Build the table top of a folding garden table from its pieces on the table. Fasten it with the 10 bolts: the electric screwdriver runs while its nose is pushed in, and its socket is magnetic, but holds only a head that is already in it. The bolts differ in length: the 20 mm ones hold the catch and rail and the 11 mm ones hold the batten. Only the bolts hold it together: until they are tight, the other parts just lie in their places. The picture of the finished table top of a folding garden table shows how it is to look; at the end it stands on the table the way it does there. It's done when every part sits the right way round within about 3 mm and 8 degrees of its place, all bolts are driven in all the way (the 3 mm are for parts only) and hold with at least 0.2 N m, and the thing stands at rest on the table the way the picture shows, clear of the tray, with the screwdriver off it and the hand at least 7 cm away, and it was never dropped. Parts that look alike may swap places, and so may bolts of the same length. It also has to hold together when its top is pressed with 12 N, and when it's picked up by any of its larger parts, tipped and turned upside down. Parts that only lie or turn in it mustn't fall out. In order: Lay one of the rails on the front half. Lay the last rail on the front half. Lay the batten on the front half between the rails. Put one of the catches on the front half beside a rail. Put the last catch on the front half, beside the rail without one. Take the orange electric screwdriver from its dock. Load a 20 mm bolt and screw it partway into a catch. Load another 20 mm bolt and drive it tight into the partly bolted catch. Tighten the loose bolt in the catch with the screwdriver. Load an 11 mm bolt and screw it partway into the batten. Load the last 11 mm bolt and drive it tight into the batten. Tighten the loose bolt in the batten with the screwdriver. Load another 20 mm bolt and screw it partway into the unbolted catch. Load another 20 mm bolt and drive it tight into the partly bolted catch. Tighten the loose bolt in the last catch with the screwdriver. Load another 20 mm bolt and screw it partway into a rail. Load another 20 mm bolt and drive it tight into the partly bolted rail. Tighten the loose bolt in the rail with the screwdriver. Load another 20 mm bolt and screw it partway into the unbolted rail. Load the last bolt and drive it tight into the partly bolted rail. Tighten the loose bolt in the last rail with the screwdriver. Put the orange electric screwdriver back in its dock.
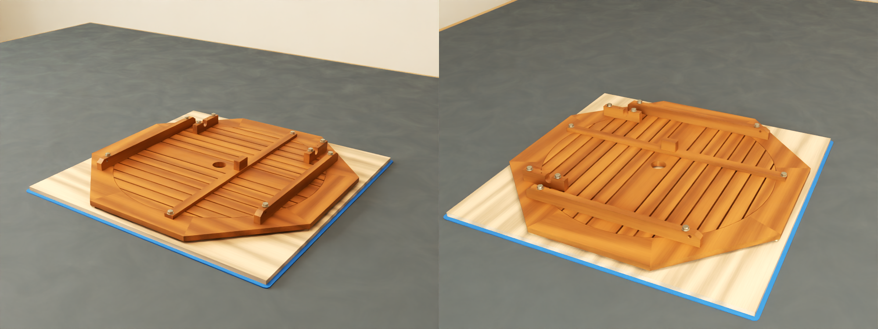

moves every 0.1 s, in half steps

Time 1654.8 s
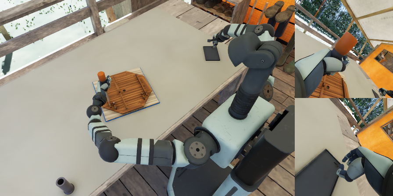C551 R604738555500599511505489599002t514529590i515551592m506536562r492534555e629656469 L444696440577495564564500423000t530447586i517469558m505470557r492472551e457677335

R523532525509496495500
R509530509504498499500
R502522500
hold
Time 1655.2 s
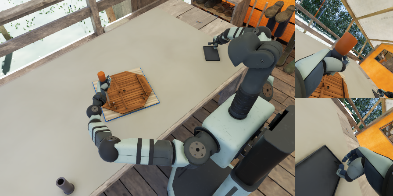C551 R605744558501599513503487599002t514529590i515551592m506536562r492534555e628661471 L444696440577495564564500423000t530447586i517469558m505470557r492472551e457677335

Lm499491491
hold
hold
hold
hold
hold
R502498498
Lm501491491
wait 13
Lm499490491
hold
hold
hold
hold
hold
Lm501490491
hold
hold
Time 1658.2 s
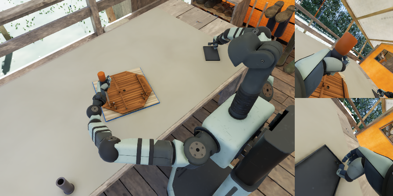C551 R605744558501599513504487599002t514529590i515551592m506536562r492534555e628661471 L444696440577495564564500423000t530447586i517469558m505470557r492472551e457677335

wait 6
R498500498
R496504498500502500500
R494506497
R494508497500504500500
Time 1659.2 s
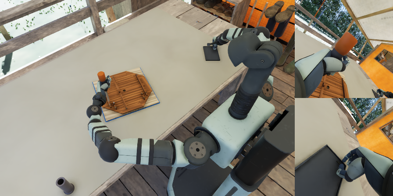C551 R604746557501599513505487599002t514529590i515551592m506536562r492534555e627662472 L444696440577495564564500423000t530447586i517469558m505470557r492472551e457677335

R497510496 Lm499490492
R499508496
R500504498
hold
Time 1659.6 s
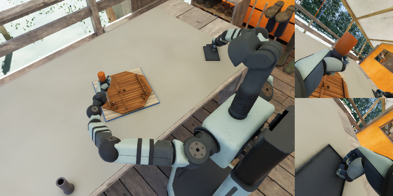C551 R604747557501599513506487599002t514529590i515551592m506536562r492534555e625663472 L444696440577495564564500423000t530447586i517469558m504470557r492471551e457677335

Lm500491491
hold
hold
hold
Lm501491491
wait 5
R500500498
hold
R500498498
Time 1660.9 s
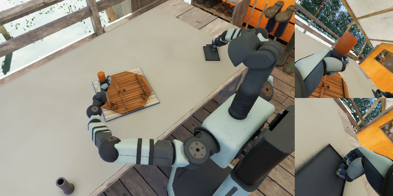C551 R604748557501599513506487599002t514529590i515550592m506536562r492534555e625663473 L444696440577495564564500423000t530447586i517469558m505470557r492472551e457677335

hold
Lm500491491
R501498496 Li502493489
R501500494
R501500492
R501498490
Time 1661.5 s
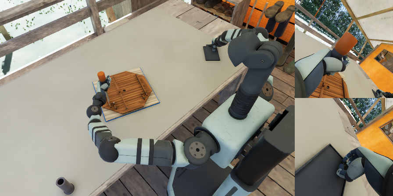C551 R604748557501599513506487599002t514529590i515550592m506536562r492534555e625663472 L444696440577495564564500423000t530447586i517469558m505470557r492472551e457677335

R503500492
R502500496 Lm499490491
hold
Li501492489
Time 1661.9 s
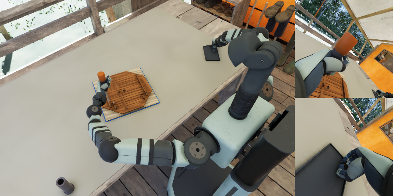C551 R604748556501599513506487599002t514529590i515550592m506536562r492534555e626662472 L444696440577495564564500423000t530447586i517469558m504470557r492472551e457677335

Rt500503501i500496500 Lr499490494
Rt500504501i500495500
Ri501495500
Rt500503500i501495499
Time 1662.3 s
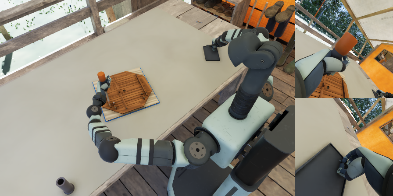C551 R604748556501599513506487599000t515532590i515547592m506536562r492534555e626662472 L444696440577495564564500423000t530447586i517469558m504470557r492471551e457677335

Rt500503500 Lm501491491
R500498498t500499500i500499500 Li501492490
Rt500501499i500498499m500500499
Rt501503498i501497498m500500497r500500497
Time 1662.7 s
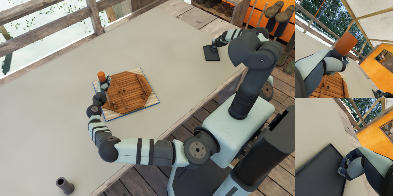C551 R604748556501599513506487599000t514533590i516544592m506536562r492534555e626662472 L444696440577495564564500423000t530447586i517469558m505470557r492471551e457677335

hold
R502500498i501496498m500500497
Rm500500497r500500498
Rr500500498
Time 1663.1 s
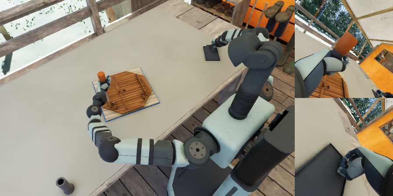C551 R604748556501599513506487599000t515533590i517544591m506536558r492534552e626662472 L444696440577495564564500423000t530447586i517469558m505470557r492471551e457677335

Rm500500497r500500498
Rr500500498
Rr500501498
R502498498m500501499 Lr499491493
hold
Rm500501499r500501499
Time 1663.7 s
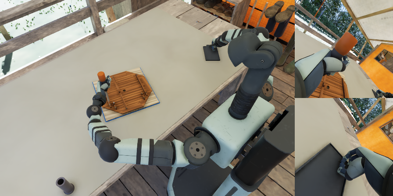C551 R604748556501599513506487599000t515533590i517544591m506537555r492535549e626662472 L444696440577495564564500423000t530447586i517469558m505470557r492472551e457677335

Ri500497498
R500498498
Lm499490492
Re447478501
hold
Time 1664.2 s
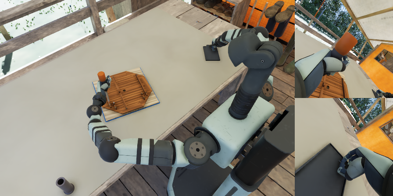C551 R604748556501599513506487599000t515533590i516544591m506538554r492536548e622660472 L444696440577495564564500423000t530447586i517469558m504470557r492472551e457677335

hold
hold
hold
R502496498i500497499 Lm501491491
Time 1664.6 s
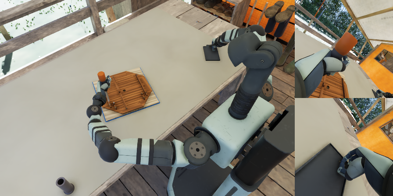C551 R604748556501599513506487599000t515533590i516544591m506538554r492536548e620659472 L444696440577495564564500423000t530447586i517469558m504470557r492472551e457677335

R500492498t500502499i500498499m500500501r500500501 Lr500491494
R500486498
R501476496t500501499m500499502r500499502
R502472496m500499502r500499502
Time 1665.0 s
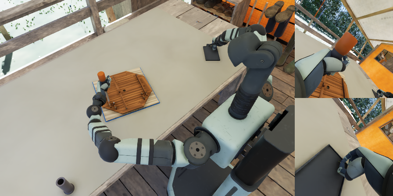C551 R604745556501599513506487599000t515533590i516544592m506537555r492535549e620657471 L444696440577495564564500423000t530447586i517469558m505470557r492471551e457677335

R502472498i500499499
R502480498m500500502r500500501
Ri500499500r500500501
hold
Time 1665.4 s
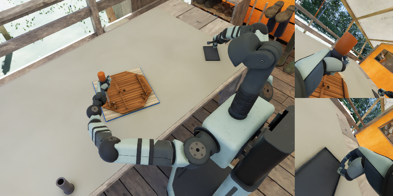C551 R604741556501599513506487599000t515533590i516544591m506537558r492535551e621655470 L444696440577495564564500423000t530447586i517469558m505470557r492471551e457677335

hold
Rr500500501
Rt500501500
Rm500500501
